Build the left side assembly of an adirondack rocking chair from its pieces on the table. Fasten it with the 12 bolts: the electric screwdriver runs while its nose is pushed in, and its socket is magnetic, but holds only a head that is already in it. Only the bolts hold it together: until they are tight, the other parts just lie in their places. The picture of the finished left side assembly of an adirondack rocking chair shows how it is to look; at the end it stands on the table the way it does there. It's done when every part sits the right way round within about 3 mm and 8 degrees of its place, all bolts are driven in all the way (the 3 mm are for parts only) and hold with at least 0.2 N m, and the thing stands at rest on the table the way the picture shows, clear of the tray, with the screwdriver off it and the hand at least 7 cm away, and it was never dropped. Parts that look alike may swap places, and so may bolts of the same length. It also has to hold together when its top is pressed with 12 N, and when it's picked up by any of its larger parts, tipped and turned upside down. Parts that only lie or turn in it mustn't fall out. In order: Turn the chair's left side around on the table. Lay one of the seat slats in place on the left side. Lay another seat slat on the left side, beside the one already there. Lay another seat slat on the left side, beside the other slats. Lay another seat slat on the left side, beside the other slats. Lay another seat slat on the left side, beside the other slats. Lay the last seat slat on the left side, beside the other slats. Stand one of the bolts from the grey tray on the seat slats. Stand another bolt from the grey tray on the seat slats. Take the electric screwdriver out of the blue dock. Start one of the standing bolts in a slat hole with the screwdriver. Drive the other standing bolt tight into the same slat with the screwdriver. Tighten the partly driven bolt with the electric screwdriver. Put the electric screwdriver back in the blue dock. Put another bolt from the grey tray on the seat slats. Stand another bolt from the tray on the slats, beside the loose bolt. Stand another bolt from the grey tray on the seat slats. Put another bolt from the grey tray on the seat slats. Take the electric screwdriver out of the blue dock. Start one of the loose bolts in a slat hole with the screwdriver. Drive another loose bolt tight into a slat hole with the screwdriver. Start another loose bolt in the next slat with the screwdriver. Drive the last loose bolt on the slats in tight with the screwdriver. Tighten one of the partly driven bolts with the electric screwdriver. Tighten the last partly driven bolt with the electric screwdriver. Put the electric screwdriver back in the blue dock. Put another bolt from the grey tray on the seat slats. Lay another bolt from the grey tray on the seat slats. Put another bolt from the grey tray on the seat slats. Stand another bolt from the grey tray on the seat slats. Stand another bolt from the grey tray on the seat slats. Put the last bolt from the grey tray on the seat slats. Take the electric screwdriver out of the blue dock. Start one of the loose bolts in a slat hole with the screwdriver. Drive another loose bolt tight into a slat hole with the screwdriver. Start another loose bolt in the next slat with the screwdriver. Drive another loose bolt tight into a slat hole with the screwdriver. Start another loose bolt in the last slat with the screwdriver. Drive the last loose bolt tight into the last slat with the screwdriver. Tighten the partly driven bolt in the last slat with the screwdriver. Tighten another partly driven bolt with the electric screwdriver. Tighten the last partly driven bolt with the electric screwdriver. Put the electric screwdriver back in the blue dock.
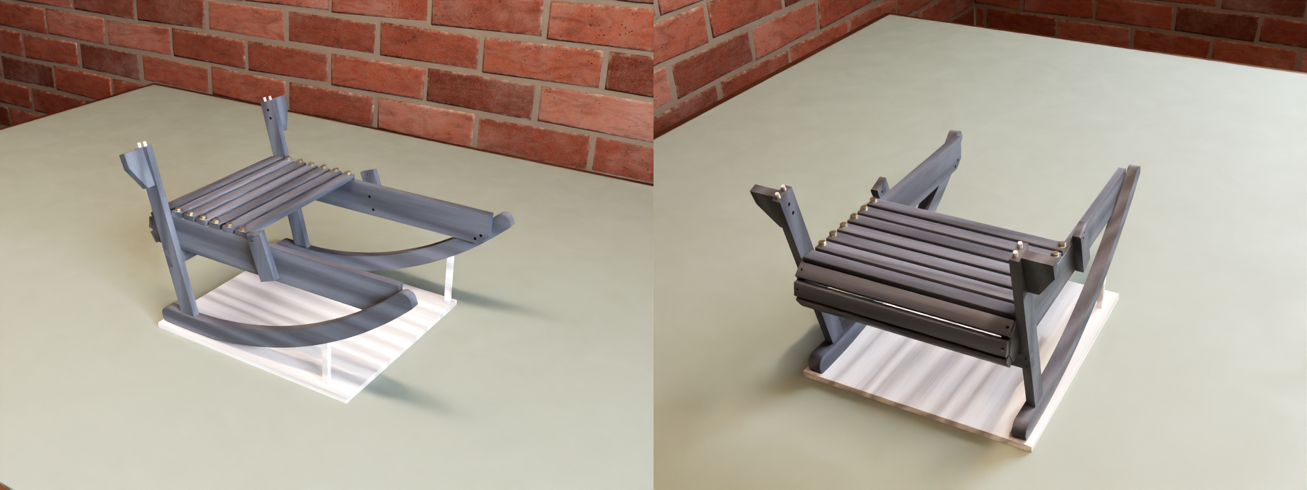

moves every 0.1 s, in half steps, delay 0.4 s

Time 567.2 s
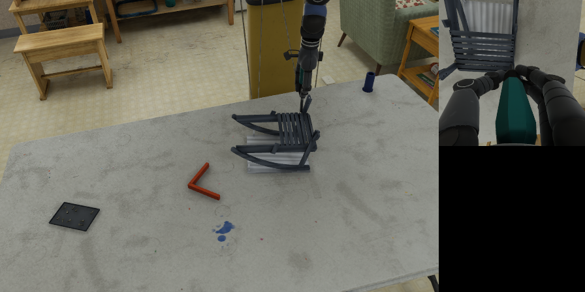C542 R562700549495600501503499600018t500477676i515516677m485518678e475569582

R503500503
R504500504
hold
R502500504
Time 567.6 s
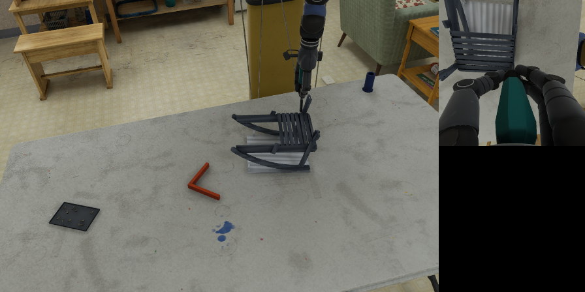C542 R562700549495600501503499600018t500477676i515515677m485518677e474569582

R500502506
hold
R499502504t500521492
hold
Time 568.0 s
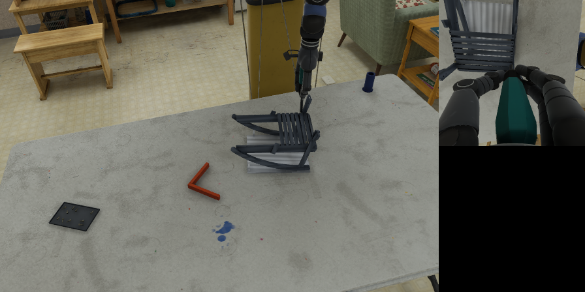C542 R562700549495600501503499600018t500477676i515515677m485518677e475570582

hold
R500500503
hold
R503502503
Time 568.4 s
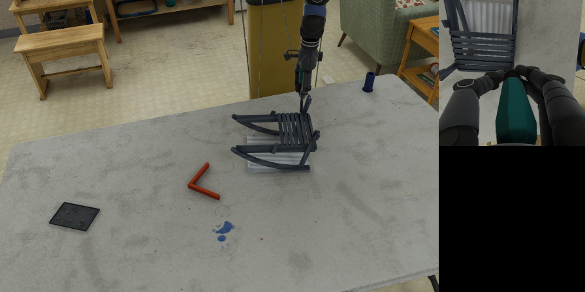C542 R562701549495600501503499600018t500477676i515515677m485518677e475570582

hold
R503502506
hold
R500502506
